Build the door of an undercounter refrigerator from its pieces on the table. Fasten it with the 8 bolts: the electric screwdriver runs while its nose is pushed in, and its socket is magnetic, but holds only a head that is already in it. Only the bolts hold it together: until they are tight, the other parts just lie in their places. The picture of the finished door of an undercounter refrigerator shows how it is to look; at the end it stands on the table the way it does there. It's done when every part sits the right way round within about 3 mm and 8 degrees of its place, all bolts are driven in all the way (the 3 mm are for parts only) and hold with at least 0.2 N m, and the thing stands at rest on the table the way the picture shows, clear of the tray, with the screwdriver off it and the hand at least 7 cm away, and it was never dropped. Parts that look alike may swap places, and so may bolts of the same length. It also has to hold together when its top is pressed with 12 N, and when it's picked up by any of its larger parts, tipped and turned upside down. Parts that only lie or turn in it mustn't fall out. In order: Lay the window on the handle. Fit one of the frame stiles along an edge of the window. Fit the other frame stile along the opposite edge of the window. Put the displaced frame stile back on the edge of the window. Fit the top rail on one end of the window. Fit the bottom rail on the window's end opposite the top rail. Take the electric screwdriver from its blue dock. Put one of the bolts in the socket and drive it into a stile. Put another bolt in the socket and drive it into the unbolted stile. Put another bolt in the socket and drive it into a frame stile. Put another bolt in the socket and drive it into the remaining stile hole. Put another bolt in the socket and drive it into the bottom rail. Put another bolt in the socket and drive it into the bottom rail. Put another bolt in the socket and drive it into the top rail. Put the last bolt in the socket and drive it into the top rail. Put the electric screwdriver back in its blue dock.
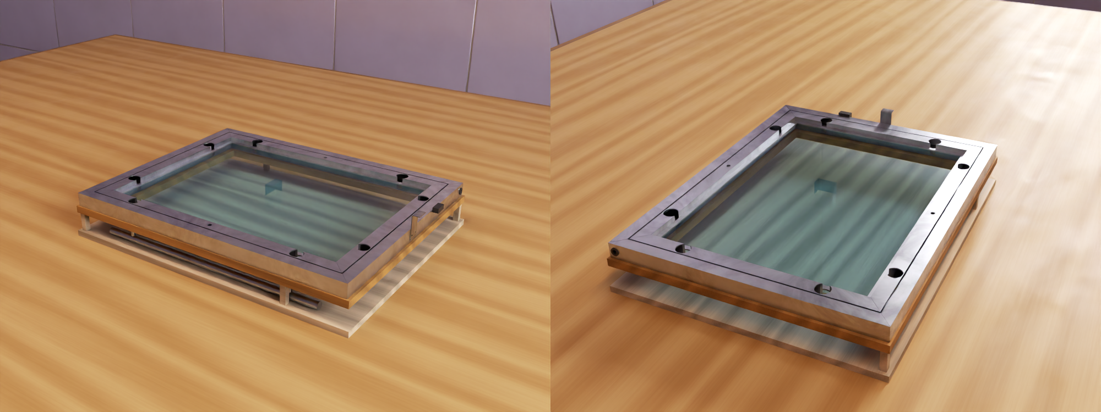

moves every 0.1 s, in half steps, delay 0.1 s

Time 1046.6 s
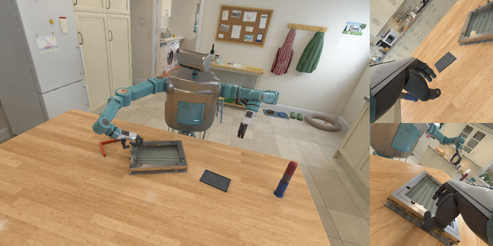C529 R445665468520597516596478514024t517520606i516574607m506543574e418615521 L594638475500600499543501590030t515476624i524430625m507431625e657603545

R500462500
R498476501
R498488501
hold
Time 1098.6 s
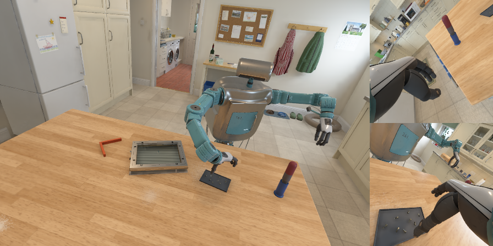C529 R562660427515597520591479536096t515488623i521606624m504606626e523612473 L706638472500600499520501598030t515476624i524430625m507431625e749603555

R500522477493520522500
R499526468490526525500
R497530458484530527500
R498532448481534528500e496502501
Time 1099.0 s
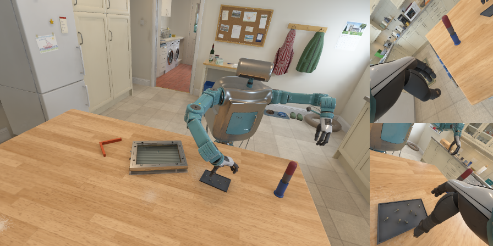C529 R562665421502599513597495522096t515488623i521606624m504606626e523611473 L706638472500600499520501598030t515476624i524430625m507431625e749603555

R497528439474540529500
R499522428467544527500
R502510418459544522500
R511496413452542514500e495498504
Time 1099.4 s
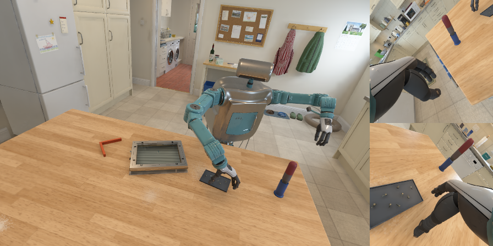C529 R561670407483598496598517491096t515488623i521605624m504606626e522610474 L706638472500600499520501598030t515476624i524430625m507431625e749604555

R519478408444540504500
R535458408440534492500
R552440417436524483500
R571420431435512473500
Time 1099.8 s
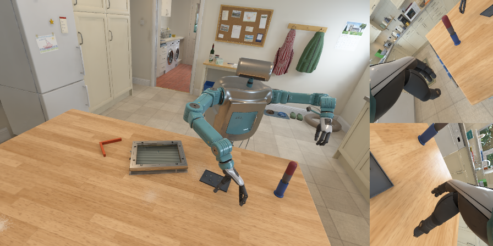C529 R566664387477590464591507460096t515488623i521605624m504606626e521610474 L706638472500600499520501598030t515476624i524430625m507431625e749603555

R589400452435498462500
R605386478437484457500e491498505
R619380510441470456500e492494503
R625378544442454459500
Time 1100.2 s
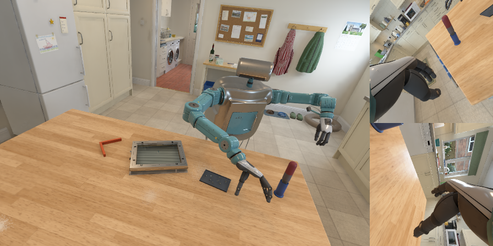C529 R587642377502568427589465470096t515488623i521605624m504606626e520609475 L706638472500600499520501598030t515476624i524430625m507431625e749603555

R621390573447444471500e496496501
R605402587449440483500e501490502
R588422595449442495500
R571444593449446506500e502494499
